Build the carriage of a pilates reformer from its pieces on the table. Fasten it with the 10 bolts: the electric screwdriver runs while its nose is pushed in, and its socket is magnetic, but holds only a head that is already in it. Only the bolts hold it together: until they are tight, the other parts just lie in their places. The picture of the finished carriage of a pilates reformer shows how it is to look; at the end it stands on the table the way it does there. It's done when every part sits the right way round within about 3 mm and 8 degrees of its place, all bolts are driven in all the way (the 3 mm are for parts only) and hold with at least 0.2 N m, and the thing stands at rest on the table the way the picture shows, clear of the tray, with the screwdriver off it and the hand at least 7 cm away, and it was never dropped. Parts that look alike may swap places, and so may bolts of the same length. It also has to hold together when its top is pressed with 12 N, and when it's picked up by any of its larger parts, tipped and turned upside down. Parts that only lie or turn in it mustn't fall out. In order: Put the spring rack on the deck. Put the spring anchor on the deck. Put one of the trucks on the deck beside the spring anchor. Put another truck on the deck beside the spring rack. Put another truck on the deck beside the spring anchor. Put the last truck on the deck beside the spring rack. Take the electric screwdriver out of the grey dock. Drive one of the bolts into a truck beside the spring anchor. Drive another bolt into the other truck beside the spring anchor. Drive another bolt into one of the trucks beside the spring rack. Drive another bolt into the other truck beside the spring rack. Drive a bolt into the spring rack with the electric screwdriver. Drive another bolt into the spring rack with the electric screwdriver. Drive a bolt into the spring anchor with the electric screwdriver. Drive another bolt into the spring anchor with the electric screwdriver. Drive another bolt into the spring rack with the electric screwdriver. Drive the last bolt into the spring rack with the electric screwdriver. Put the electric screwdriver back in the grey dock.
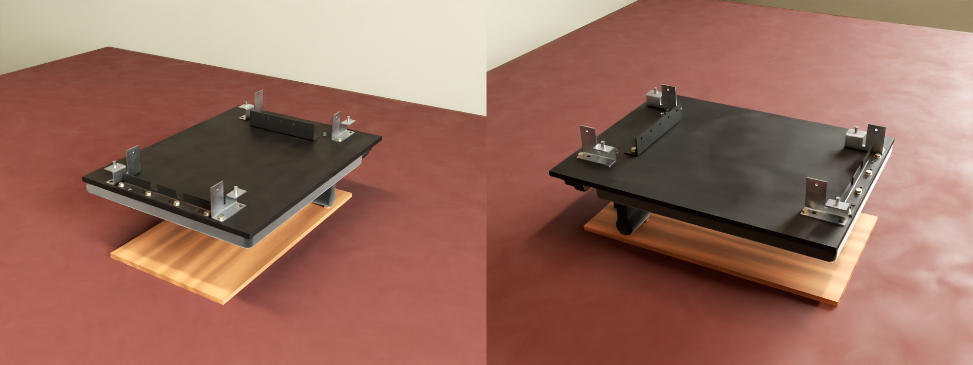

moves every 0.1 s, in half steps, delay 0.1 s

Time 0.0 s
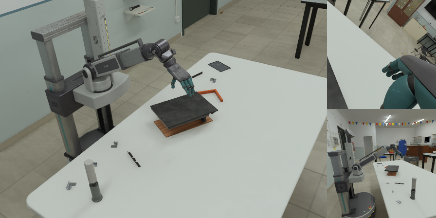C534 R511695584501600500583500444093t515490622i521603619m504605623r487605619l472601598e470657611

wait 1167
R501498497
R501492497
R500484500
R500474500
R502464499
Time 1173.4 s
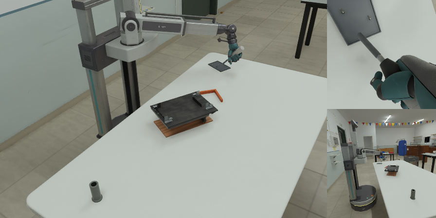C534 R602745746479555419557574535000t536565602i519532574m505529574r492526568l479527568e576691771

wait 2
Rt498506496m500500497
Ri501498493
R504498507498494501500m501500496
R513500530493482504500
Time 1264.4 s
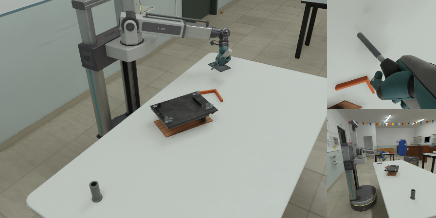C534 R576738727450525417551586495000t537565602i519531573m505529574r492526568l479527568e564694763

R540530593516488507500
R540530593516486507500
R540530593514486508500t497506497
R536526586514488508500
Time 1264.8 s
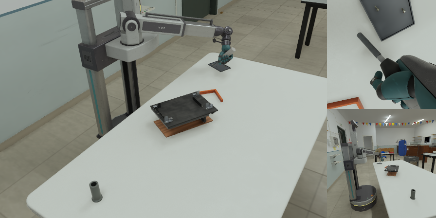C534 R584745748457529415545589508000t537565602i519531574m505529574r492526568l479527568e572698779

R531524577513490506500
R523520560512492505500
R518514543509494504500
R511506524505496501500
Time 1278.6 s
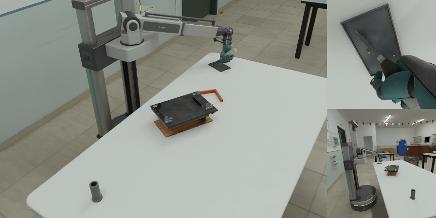C534 R590754766465534413538590520000t536565602i519531574m505529574r492526568l479527567e577704795

Ri501499492m500499497
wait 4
Rr500502490
hold
Ri500498492
Rm501500497
hold
R499500498r500501490
R499502498
R499504498
R499504498m500500497
hold
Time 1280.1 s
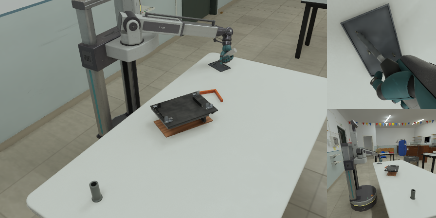C534 R590755766465534413538590520000t536565602i519531574m506529574r491526568l479527567e577705795

Rt498506496
hold
hold
hold
Rm500500497
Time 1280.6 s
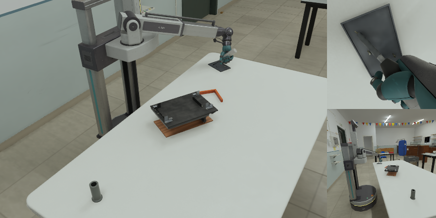C534 R590755766465534413538590520000t537565602i519531573m506529574r492526568l479527568e577705795

Rr501501490
hold
hold
hold
hold
hold
Rt498505497r500500490
hold
hold
Ri501499492
Rm499500497
hold
hold
hold
Rl504501484
Rm501500497
Rt497506497
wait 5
Rl503501485
hold
hold
Rt498506496
hold
hold
hold
hold
Ri500499493
R495500496500506500500
R489500493500514500500
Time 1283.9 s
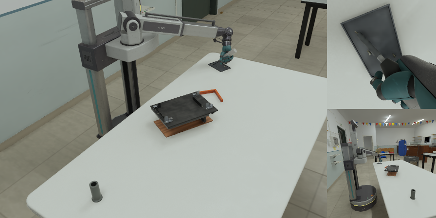C534 R590755766465534413538590520000t537565601i519531573m506529574r492526568l479527568e577705795

R482500489502522499500t498506497
R477500488501526497500
R474498487499530498500
R472498488499532498500
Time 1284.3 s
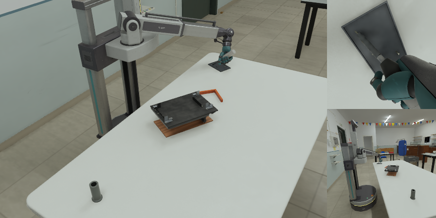C534 R586755765453534419540590515000t537565602i519531574m506529574r492526568l479527568e578705792

R472498491499532498500
R470498492500532500500
R470498492500532500500t497507496
R471498494500532500500m500501496
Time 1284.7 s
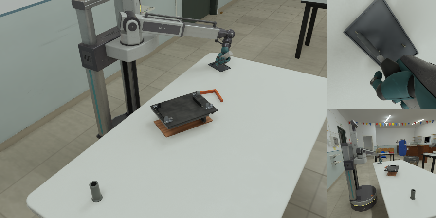C534 R579755764435534432542591505000t537565602i519531574m506529574r492526568l479527568e579705787

R473498497501530497500
R477498500501526497500
R489498502500510500500
R502498503500492500500l503501485
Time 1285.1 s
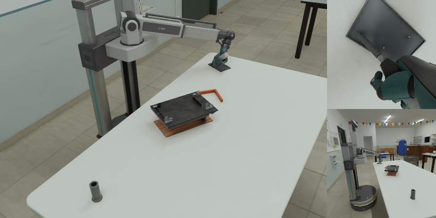C534 R572755764422534448542590496000t536565602i519532574m506529574r492526568l479527568e578705783

R509498504500488500500m500500497
hold
hold
hold
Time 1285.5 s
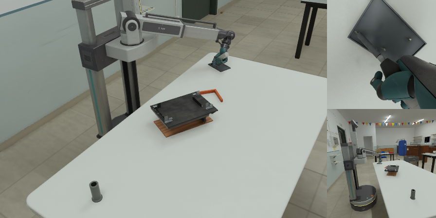C534 R573755765424533444542591498000t536565602i519532574m505529574r492526568l479527568e578705784

Rm500499496r501501490
hold
Ri501498492
hold
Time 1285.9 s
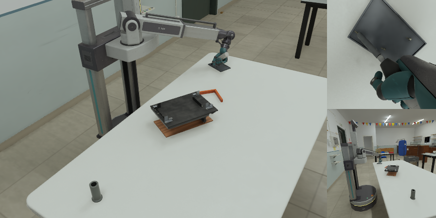C534 R573755765424533444542591498000t536565602i519532574m505529574r492526568l479527568e578705784

R499498498499500498500r500501490
hold
hold
R501500497501500497500m500500497
hold
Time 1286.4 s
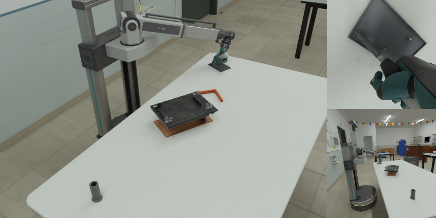C534 R573755765424533444542591497000t536565602i519531574m505529574r492526568l479527568e578705785

hold
hold
hold
hold
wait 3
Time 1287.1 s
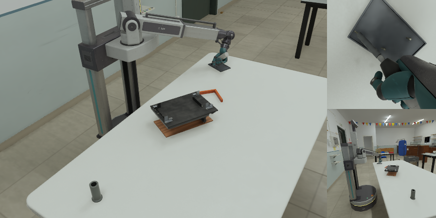C534 R573755765424534444542591498000t536565602i519531574m505529574r492526568l479527568e578705784

hold
hold
hold
hold
hold
Rt498506496
Rl503501484
hold
hold
hold
hold
hold
hold
hold
Ri500499492
hold
hold
Rm501499497
hold
hold
hold
hold
Rm500500497
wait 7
Ri501498493
Rm499500497
Rt497506497
hold
Rm500500497
hold
hold
hold
hold
hold
hold
Ri500499492m501500497
hold
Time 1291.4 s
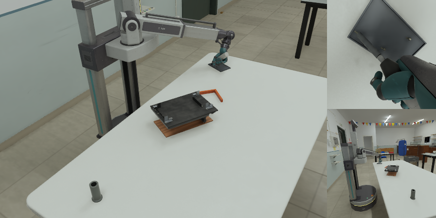C534 R573755765424534444542591498000t536565602i519532573m506529574r492526568l479527568e578705784

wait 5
Rm500500497
hold
hold
Rt498506496
hold
R500498500
R498500501
R498506501504500502500
R502514496514500508500
